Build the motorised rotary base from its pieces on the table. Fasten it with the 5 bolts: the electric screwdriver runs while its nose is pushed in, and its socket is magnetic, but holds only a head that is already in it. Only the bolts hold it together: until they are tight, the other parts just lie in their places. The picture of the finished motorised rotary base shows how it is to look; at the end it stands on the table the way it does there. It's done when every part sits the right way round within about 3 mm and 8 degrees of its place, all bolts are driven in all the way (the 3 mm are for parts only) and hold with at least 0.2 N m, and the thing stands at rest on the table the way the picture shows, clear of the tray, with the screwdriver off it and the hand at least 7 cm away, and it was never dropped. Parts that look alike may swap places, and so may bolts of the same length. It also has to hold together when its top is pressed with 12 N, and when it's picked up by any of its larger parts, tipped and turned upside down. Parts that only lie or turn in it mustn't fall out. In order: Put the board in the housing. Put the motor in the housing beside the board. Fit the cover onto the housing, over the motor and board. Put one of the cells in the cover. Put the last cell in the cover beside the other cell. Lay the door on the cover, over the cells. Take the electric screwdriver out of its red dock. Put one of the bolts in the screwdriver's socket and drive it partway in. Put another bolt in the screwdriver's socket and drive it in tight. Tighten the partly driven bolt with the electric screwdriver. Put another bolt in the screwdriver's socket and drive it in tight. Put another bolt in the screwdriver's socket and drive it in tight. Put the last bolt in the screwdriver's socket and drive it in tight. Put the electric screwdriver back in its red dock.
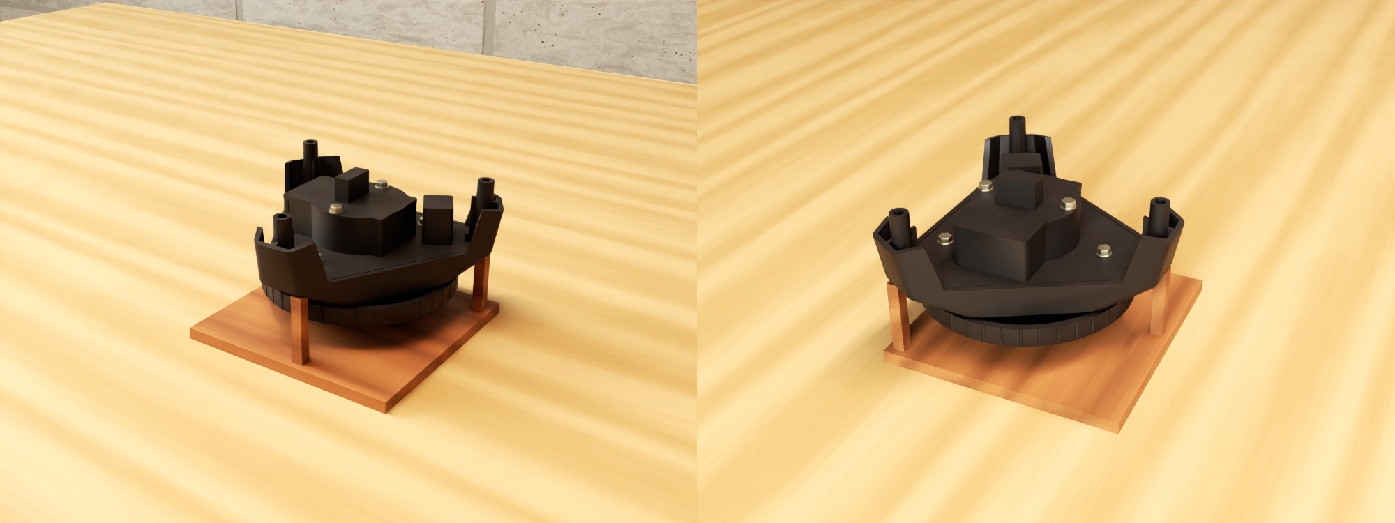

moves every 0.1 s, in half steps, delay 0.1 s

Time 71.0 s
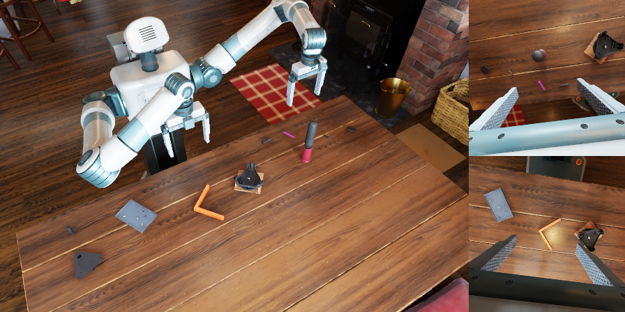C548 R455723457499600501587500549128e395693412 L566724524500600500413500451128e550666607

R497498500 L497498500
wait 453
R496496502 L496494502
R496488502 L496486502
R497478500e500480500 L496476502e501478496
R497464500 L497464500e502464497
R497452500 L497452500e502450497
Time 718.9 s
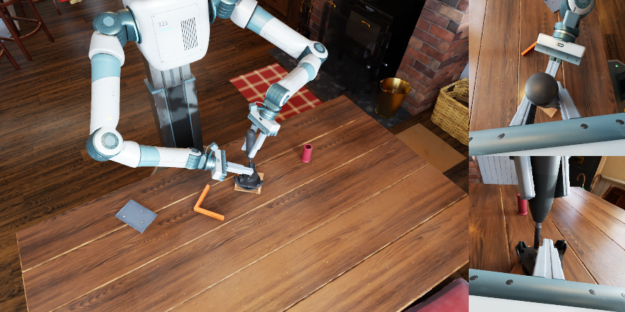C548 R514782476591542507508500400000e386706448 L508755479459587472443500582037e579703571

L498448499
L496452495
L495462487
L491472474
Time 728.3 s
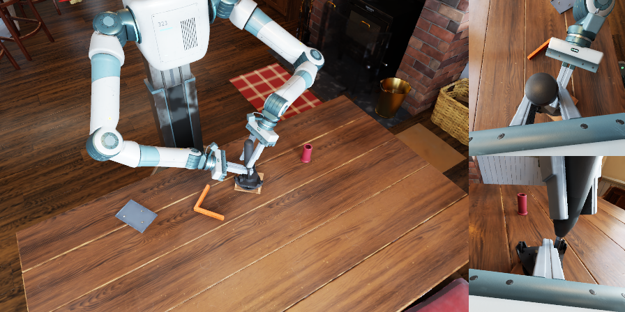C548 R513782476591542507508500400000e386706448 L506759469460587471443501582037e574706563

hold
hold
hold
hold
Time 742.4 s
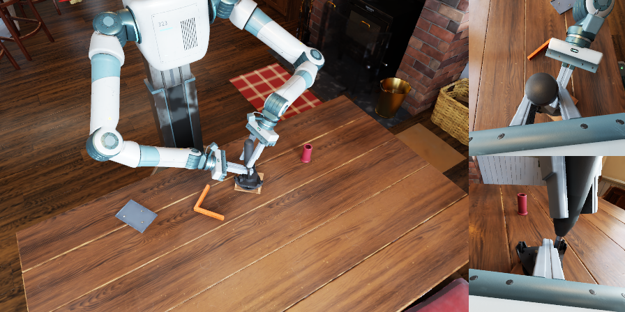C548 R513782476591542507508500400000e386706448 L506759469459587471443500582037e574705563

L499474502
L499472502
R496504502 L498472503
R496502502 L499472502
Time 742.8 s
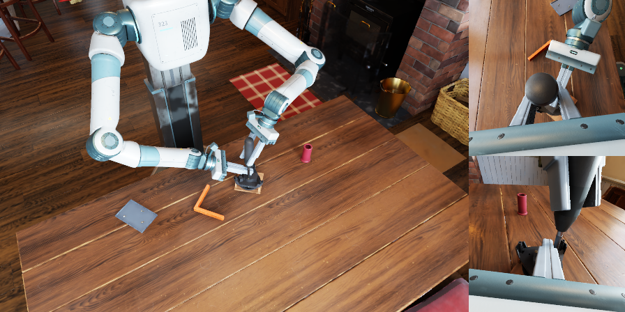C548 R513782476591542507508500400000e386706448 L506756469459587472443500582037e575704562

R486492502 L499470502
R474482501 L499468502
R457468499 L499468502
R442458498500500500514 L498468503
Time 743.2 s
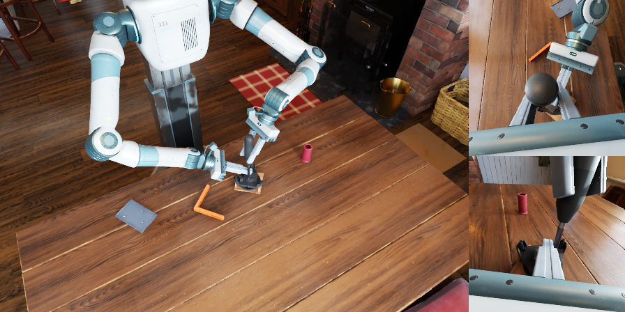C548 R512782476590543507507501400000e385704447 L506752469459587472443500582037e575702562

R426460494506504505509 L498468503
R414468485517510510500 L498470506
R406482480534518517500 L493470500500504500500
R397498473549528525500 L487474498501510498500
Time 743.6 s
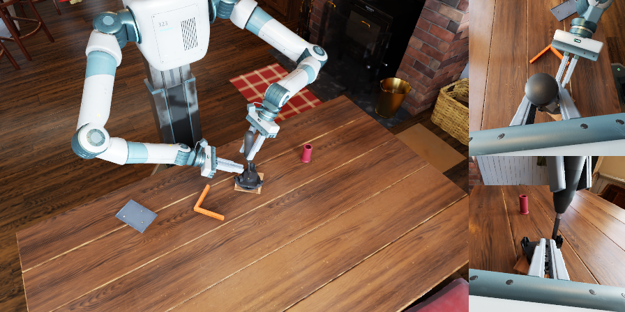C548 R501776475589544506505504400008e376697444 L506748469459587472443500582037e576700561

R391510466559536530500 L475480494501518498500
R388516464565542537500 L463488490502528497500
R389518462566548538500 L452492488500538497500
R388518461564552538500 L447494489500544497500
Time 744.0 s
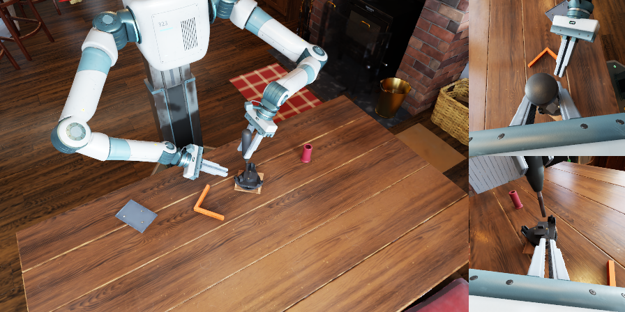C548 R484776470583556506485533407008e365688441 L503745468458587476451500587037e575699556

R386518463562556537500 L444494489501546498500
R386518463559558538500 L442496488500546500500
R388518464558560536500 L442494488499544502500
R392518465553560536500 L445494488499544502500
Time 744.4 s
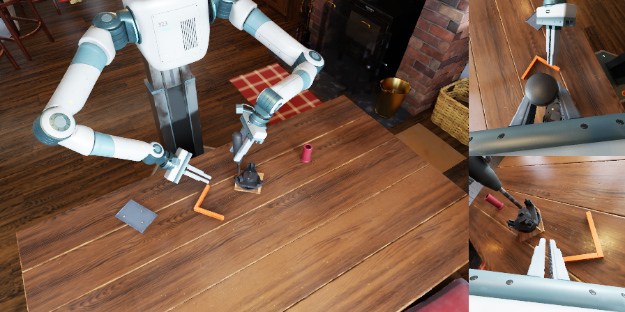C548 R466779463571570505451555433008e358676440 L494745466454588488474500597037e569698546

R397518468547558534500 L454494489498536503500e462492446
R403516470541556532500 L466496493499528502500
R406514470537556531500e498444496 L478496496499518502500
R405514468535560533500 L487496501499510502500
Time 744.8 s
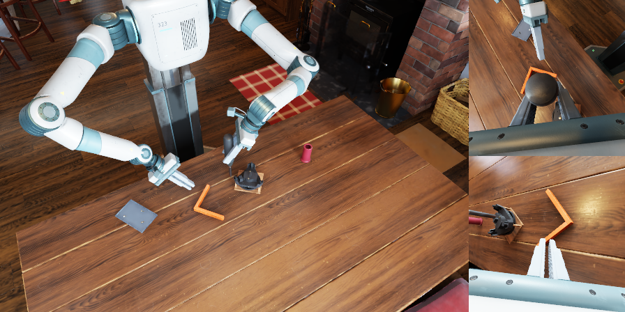C548 R449782457559580505424558470008e354665439 L486744463451587498495500600037e563697537

R397514468534564534500
R393514467534570534500
R387516466533574536500
R387516466532576535500e442502522
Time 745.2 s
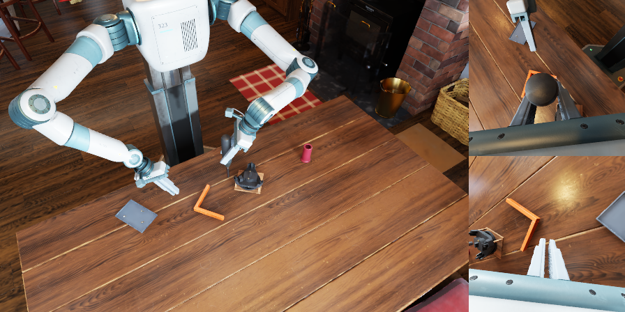C548 R433785451545589503411545511008e348659441 L484744463451587499500500600037e562697535

R387516466527578534500e429520530
R386518467523578534500e420538539
R385522469520580534500e421550542
R387526468516578533500e430556543
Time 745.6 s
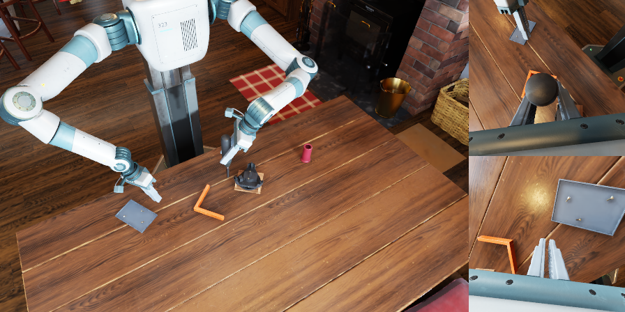C548 R415788445529596502419524554008e337661446 L484744463451587499500500600037e562697536

R392530469512576531500e442558540
R395530469508574530500
R399532469506572529500
R417526475503562524500
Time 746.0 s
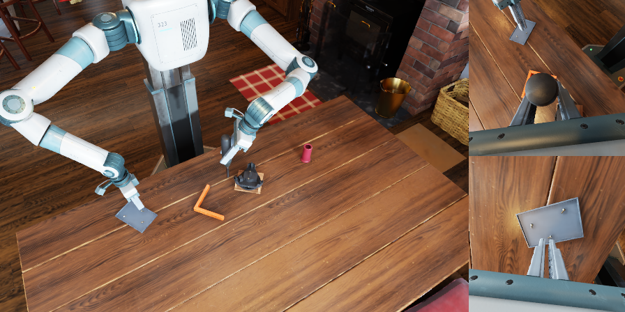C548 R399792440514599501443507582008e326669452 L484744463451587499500500600037e562697536

R440518481500546517500
R463510490499528512500
hold
hold
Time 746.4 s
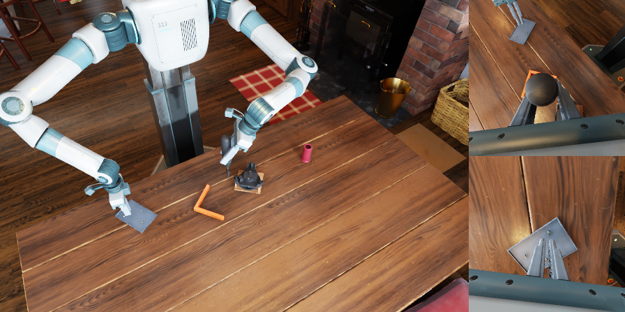C548 R385797436501600501474500597008e324671454 L484745463451587499500500600037e562697536

hold
hold
hold
hold
R500498503
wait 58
R500498503
R500502503
R499504504
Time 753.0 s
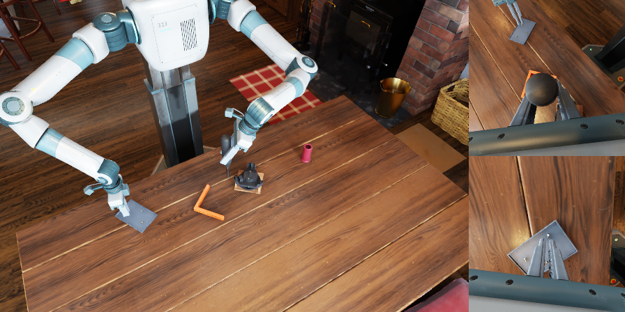C548 R385797435500600500476500597008e324672454 L484745463451587499500500600037e562697536

R499506504
R499508504
R499510504499498502500
R500510503
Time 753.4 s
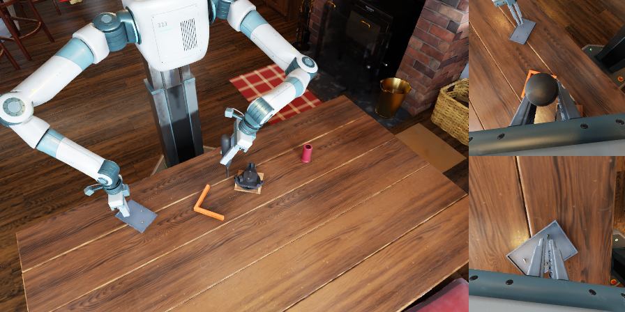C548 R384798436500600500476500597008e325672454 L484745463451587499500500600037e562697536

R502510504
R502510504
R500512503
R500512503
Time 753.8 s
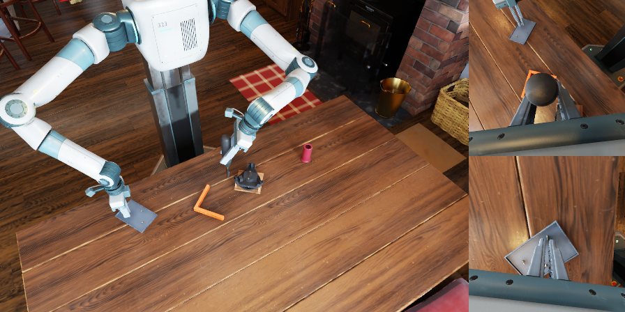C548 R384800436499600500475500597008e326674453 L484745463451587499500500600037e562697536

R499512502
R499510502
R500508503
R500504503
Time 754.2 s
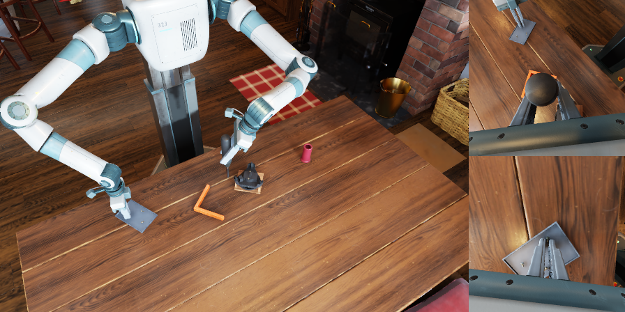C548 R384803436499600500475500597008e327675453 L484745463451587499500500600037e562697536

R500498503
hold
hold
hold
hold
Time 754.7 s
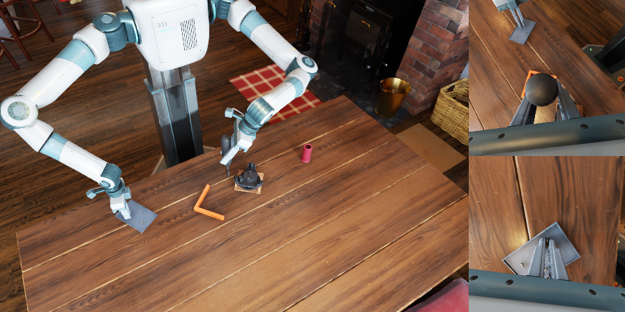C548 R384803436499600500475500597008e327675453 L484745463451587499500500600037e562697536

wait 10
R500498503500500500492
hold
hold
hold
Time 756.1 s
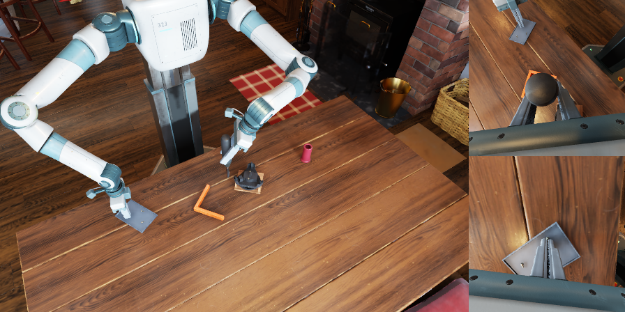C548 R384803436499600500475500597002e327675453 L484745463451587499500500600037e562697536

hold
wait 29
R500494503
R500488503
R505478503501504498500
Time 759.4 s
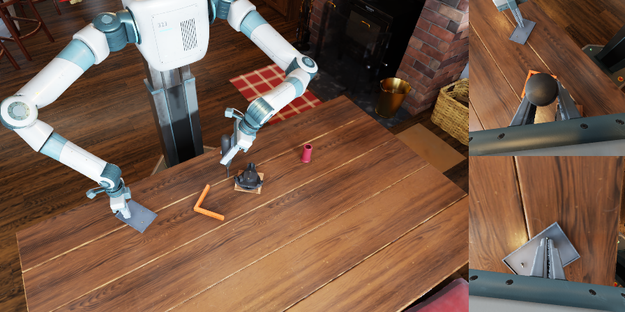C548 R384803436499600500475500597002e327675453 L484745463451587499500500600037e562697536

R511466505502510497500
R530458509507524490500
R551454515513542485500
R573456518520558480500
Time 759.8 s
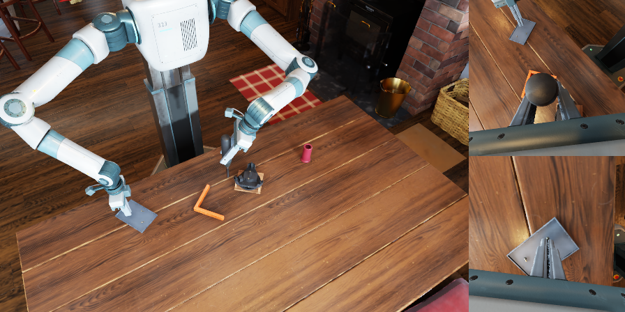C548 R387798436503600502483498599002e325673454 L484744463451587499500500600037e562697536

R589458520526570477500
R592462522531574478500
R592464522534574480500e518506488
R591468524538574481500
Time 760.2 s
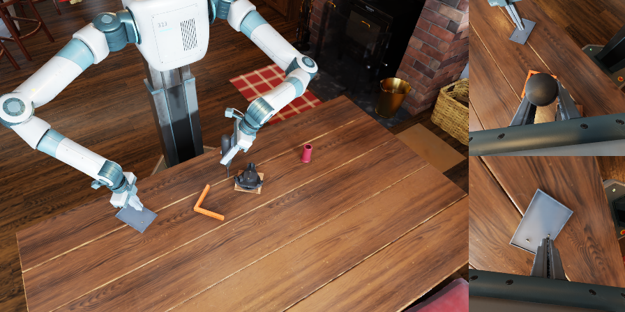C548 R400792439517598513520484597002e325673454 L484745463451587499500500600037e562697536

R594470523542576483500
R597476526548576485500
R599482524551576487500
R599486524554572490500e539534486
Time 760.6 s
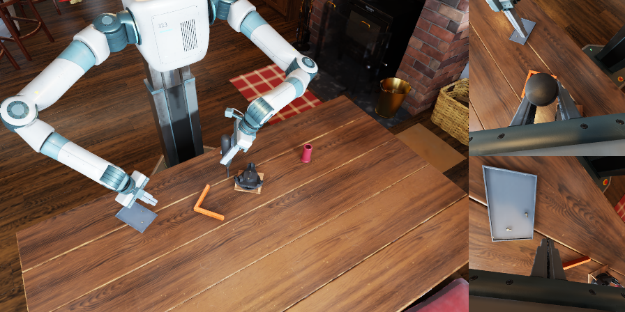C548 R414788442532592523551463578002e328675452 L484745463451587499500500600037e562697536

R599488524556570491500
R599490524559568493500
R599490524562566495500
R599488524566564498500
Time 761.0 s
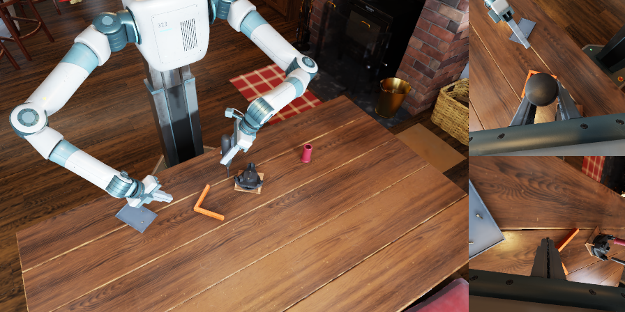C548 R431786446549579535574440531002e334681450 L484745463451587499500500600037e562697536

R597488523569560500500
R597486523570556501500
R598484521574554504500
R596484520574550506500e553580511
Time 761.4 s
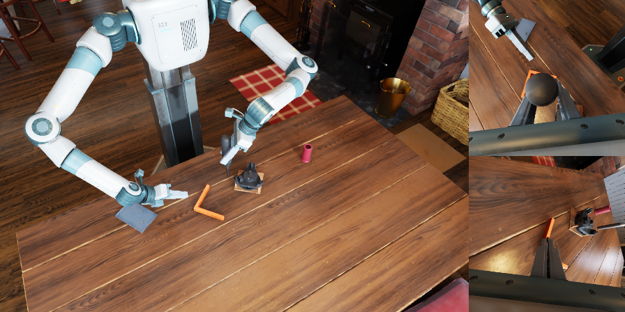C548 R447785449563564544576438481002e341690449 L484745463451587499500500600037e562697536

R596484520577546506500e552594523
R592484522577542509500e553604533
R588484521577538509500e554606538
R587486523577532509500e561604542
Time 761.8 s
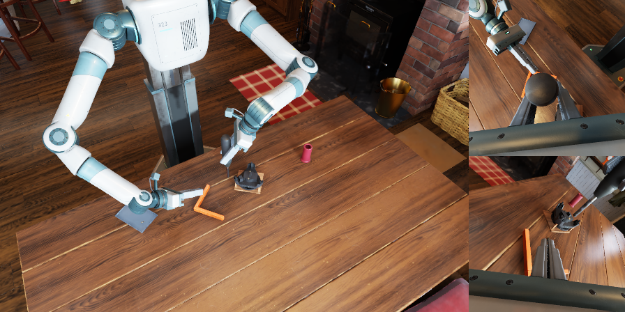C548 R461783452572548550570456443002e350703452 L484744463451587499500500600037e562697536

R587486523575528509500e569602545
R585488526566522508500e569592545
R579490530550516506500e565578544
R572494537531510505500e554562538
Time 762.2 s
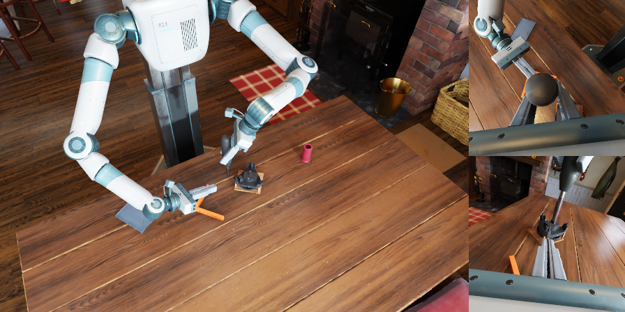C548 R477781456579528555559492420002e359719458 L484745463451587499500500600037e562697536

R565496539
R550496536
R537498527
R523496516
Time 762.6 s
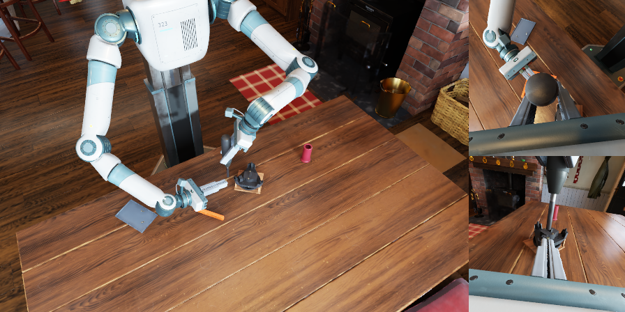C548 R486780461580524555557501418002e366727463 L484744463451587499500500600037e562697536

hold
R504498505
hold
hold
hold
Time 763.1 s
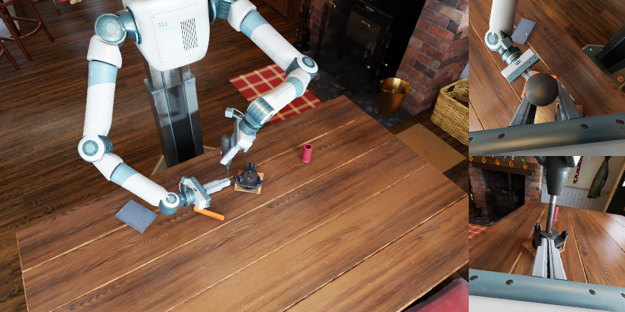C548 R489780463580524555556501417002e367728464 L484745463451587499500500600037e562697536

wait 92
L500496503
L500498503
L500500503
L502504501
L502506501
L502508501
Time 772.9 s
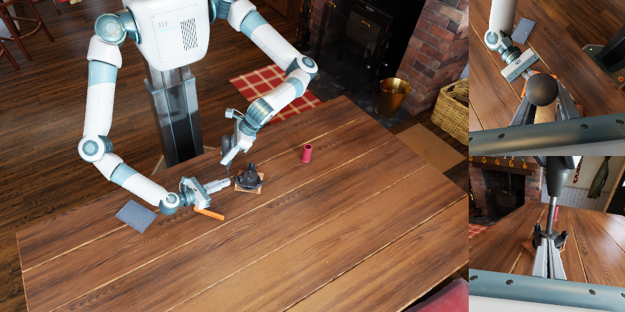C548 R489780463580524555556501417002e367728464 L485745463451587499500500600037e561697536

R500496503 L502508501
L500506503
L500502503
L502500501
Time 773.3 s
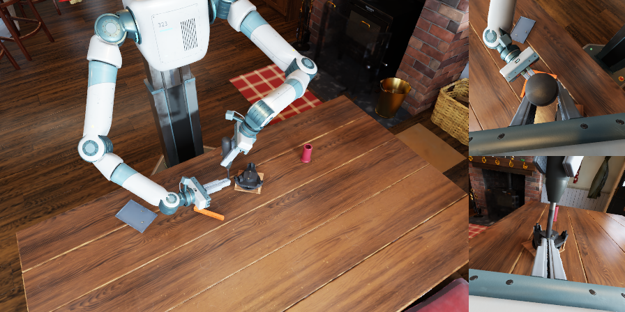C548 R489780463580524555557501417002e367728464 L485747463451587500500500600037e561698536

L502500501
L502498504
L499498504
hold
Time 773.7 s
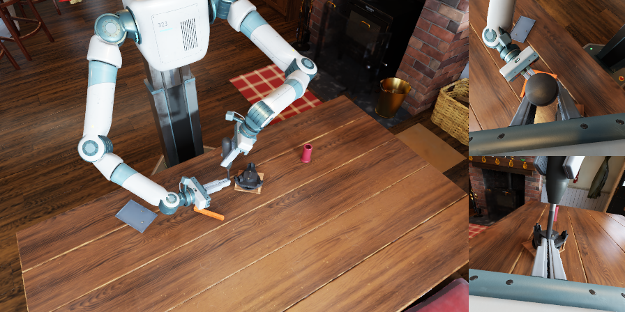C548 R489780463580524555556501417002e367728464 L485748463451587499500500600037e561698536

L498498503
L496500502
L498500499500496500500
L500500497500492500500
R500494503501500498500 L504498498499482502500
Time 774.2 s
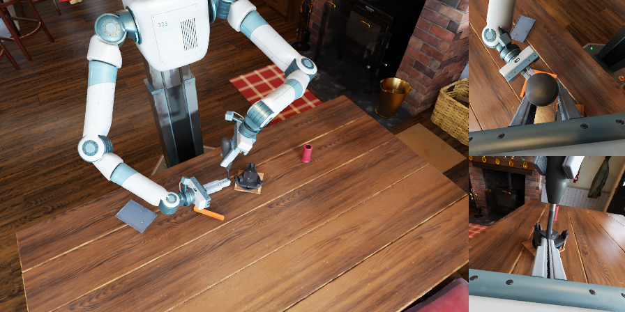C548 R489781463580524555557501418002e367728464 L485748463451587499499500600037e561698536

L504498501499472502500
L503498502499462502500
L499500502498454499500
L497500498500452500500
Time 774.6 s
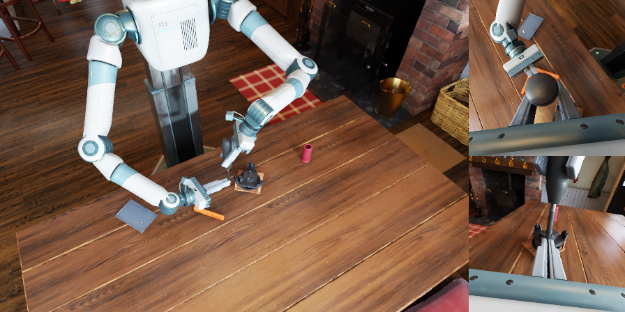C548 R489780463580524555557501418002e368728464 L485748462451587493486500599037e563700539

L497498493500450500500
L501498491500450500500
L503498492499450502500
L506498495499450502500
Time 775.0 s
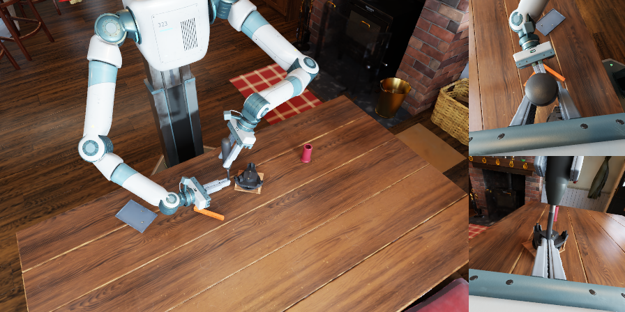C548 R489780463580524555557501418001e368728464 L485748461456587480459501591037e564702543

L507498497499448502500
L506498499500448500500
L504498498500448500500
L504498498498450499500
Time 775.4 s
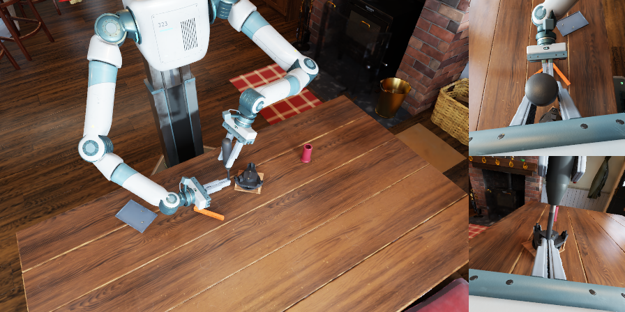C548 R489780463580524555557501418001e368728464 L486748460463587468435500576037e565705546

L504498498498450499500
L505498496500450500500
L507498497500448500500
R499496502 L506498499500454500500
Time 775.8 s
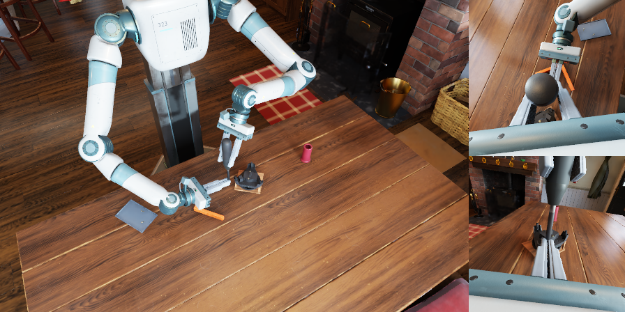C548 R489780463580524555557501418002e368728464 L486748459472587459418501557037e563708546

L504498501499466502500
L500498503499490502500
L497498505500516500500
L494498505500536500500
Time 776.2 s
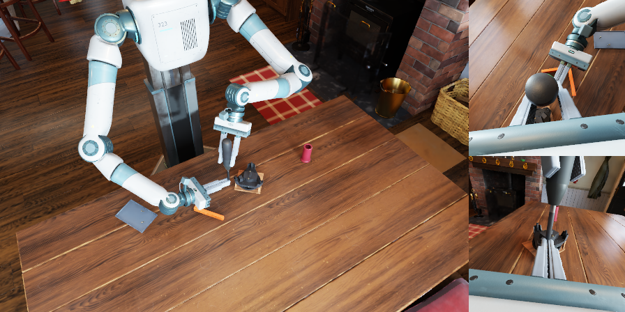C548 R489780463580524555557501418001e368728464 L487748459482587454407500536037e560711545

L494498505500546500500
L494498505500550500500
L495498506498552499500
L494496508498552499500
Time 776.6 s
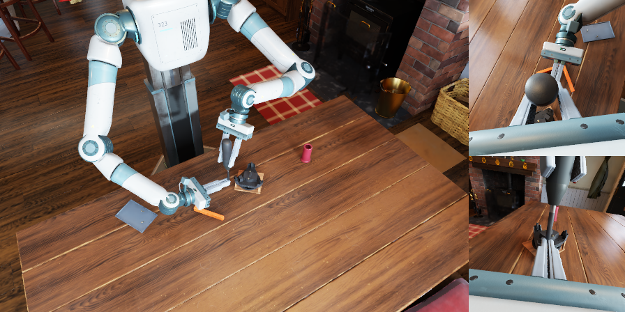C548 R489781463580524555556501417002e368728464 L486749459473587459417500556037e563708546

L496496509498552499500
L496498509500544500500
L498498506500532500500
hold
